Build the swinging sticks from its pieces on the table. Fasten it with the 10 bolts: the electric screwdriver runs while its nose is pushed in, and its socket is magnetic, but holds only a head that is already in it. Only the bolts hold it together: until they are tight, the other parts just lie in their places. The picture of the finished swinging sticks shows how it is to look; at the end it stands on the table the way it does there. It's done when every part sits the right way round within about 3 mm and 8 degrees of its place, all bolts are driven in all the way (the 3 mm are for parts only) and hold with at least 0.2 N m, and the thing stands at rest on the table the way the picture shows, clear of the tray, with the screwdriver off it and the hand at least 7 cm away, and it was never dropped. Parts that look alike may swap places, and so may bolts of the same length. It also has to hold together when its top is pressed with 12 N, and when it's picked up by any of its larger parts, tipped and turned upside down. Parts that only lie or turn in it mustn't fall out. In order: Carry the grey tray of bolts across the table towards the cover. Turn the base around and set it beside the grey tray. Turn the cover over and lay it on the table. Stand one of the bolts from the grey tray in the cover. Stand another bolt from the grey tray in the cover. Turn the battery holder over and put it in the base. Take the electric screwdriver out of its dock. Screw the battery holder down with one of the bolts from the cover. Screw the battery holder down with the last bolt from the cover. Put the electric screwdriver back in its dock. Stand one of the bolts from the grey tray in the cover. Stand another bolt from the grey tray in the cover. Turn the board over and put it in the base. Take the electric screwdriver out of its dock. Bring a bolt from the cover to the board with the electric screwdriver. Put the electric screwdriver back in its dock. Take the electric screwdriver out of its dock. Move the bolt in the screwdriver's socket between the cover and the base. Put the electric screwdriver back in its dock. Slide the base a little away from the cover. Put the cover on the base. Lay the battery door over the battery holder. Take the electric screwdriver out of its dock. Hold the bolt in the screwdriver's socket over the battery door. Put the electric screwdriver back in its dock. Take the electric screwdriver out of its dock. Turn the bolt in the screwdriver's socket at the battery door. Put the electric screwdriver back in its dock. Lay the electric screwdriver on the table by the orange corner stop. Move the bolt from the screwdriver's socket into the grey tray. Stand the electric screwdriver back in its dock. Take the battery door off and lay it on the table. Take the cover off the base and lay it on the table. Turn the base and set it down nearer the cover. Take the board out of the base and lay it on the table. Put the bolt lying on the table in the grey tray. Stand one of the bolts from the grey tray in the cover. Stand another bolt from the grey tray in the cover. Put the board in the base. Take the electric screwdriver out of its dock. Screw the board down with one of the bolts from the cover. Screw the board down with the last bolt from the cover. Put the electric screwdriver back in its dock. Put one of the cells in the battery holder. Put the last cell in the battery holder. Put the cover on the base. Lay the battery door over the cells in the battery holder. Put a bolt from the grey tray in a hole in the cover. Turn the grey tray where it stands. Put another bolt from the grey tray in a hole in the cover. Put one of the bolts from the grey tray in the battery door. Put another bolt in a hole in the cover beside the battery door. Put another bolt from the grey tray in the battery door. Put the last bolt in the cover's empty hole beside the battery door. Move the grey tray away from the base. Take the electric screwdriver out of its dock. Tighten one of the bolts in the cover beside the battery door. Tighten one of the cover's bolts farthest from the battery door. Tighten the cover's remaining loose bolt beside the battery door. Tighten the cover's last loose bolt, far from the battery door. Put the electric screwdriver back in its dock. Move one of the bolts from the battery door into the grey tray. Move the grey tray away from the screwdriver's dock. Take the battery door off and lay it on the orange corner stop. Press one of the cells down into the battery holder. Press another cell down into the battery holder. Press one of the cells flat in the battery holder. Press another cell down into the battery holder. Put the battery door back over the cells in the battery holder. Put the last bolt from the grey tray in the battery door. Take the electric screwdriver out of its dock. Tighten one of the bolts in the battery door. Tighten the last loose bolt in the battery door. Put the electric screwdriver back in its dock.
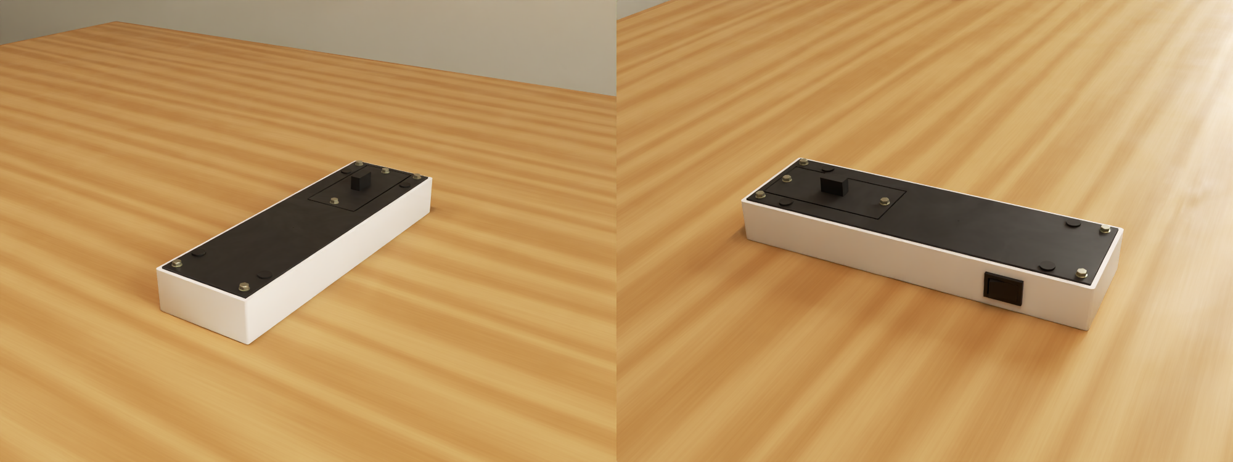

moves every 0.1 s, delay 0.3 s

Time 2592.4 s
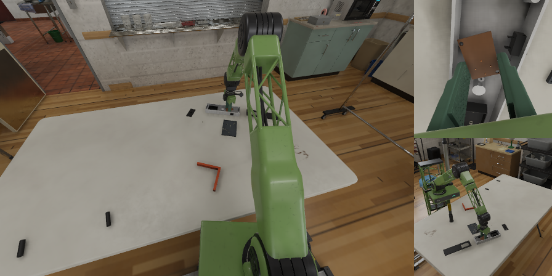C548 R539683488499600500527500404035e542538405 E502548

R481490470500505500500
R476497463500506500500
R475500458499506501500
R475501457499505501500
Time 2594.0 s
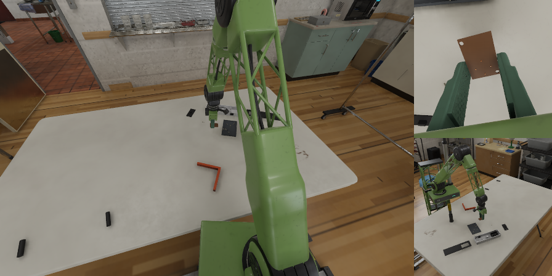C548 R508675436498600500501500400035e521510379 E502548

R500500500
hold
hold
hold
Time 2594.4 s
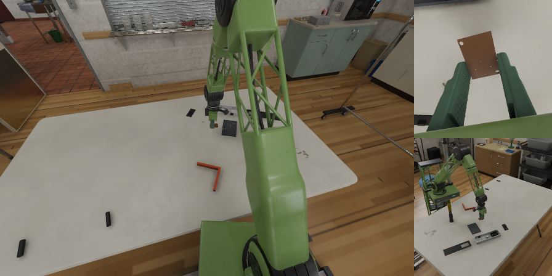C548 R507675435498600500501500400035e521510379 E502548

B500500503
B500500514
B500500528
B500500534
B500500527
hold
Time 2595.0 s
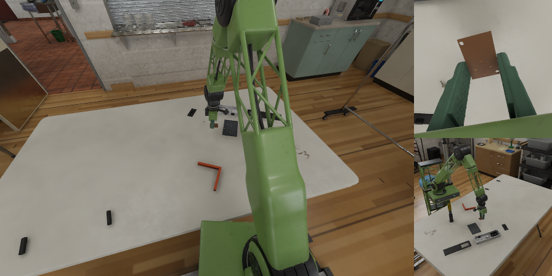C548 R507675435498600500501500400035e521510379 E502548

hold
hold
hold
hold
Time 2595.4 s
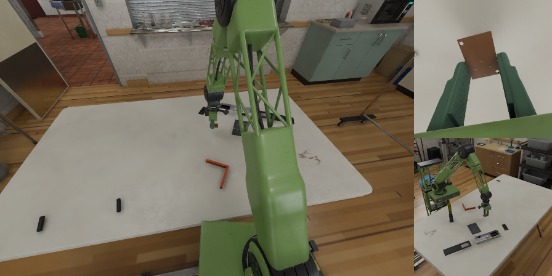C548 R508675435498600501501501400035e521510379 E502548

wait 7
R500501500
R501508501
R501515501
R501519500
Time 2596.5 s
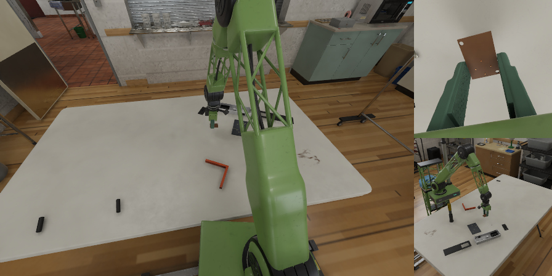C548 R507675435498600500501500400035e521510379 E502548

R500518498
R500516499
R500512500
R500507500
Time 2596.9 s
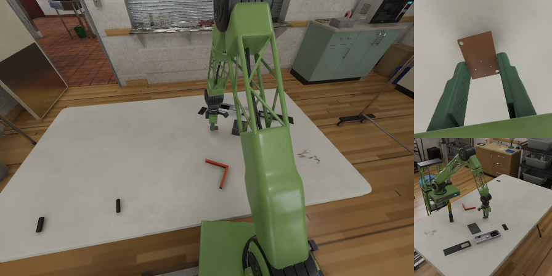C548 R508681435498600500501500400035e520514382 E502548

R500504499
R500502499
hold
hold
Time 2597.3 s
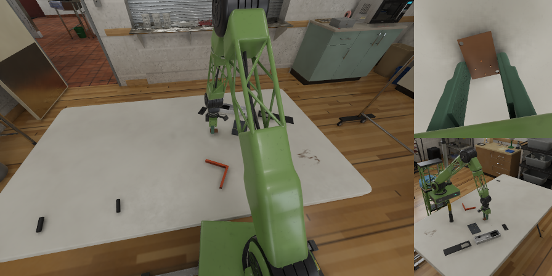C548 R508686435498600500501500400035e519518386 E502548

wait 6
R500502500499500500514
R500502500499500500511
R500501500500500500500
hold
R500498500
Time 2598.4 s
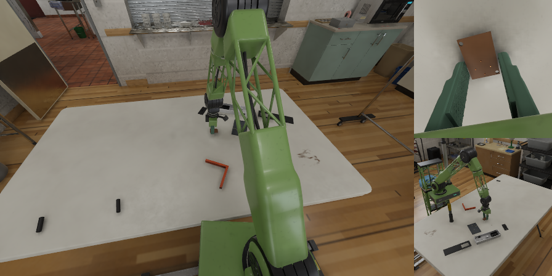C548 R508687435498600500501500400045e519518386 E502548

R500490501
R501479503
R500473508500499502500
R497473515499497504500
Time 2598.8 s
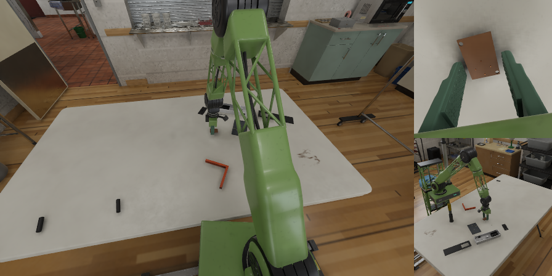C548 R508686435498600500501500400046e519518386 E502548

R494481527499495508500
R492490538499493512520
R492496541499493513500
R491496538499494512522
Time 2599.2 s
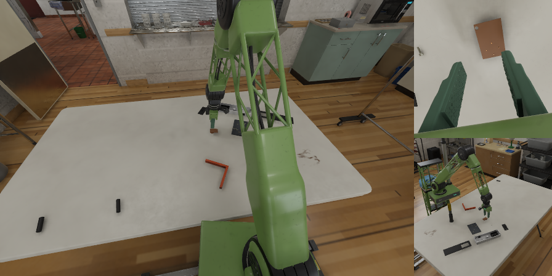C548 R507674440493600499504500400046e522512381 E502548

R493497529500495509500
R497499519500496506500
R498500510
R499500505
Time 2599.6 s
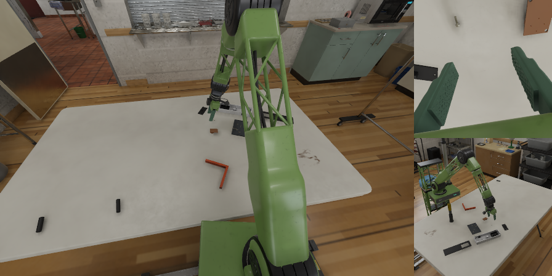C548 R503672457476597496514500401070e528518387 E502548

R499500501500500501500
hold
hold
hold
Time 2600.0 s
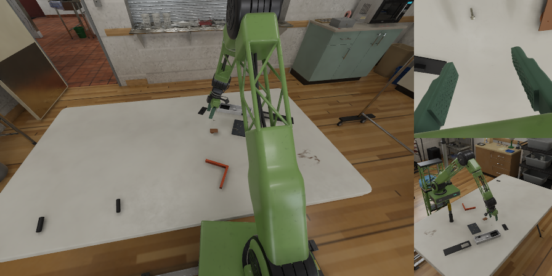C548 R502671461473596495517500401070e529521391 E502548

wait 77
R503501501501501498481
R508503502501503493500
R512506503501505489460
R515508504501507486468
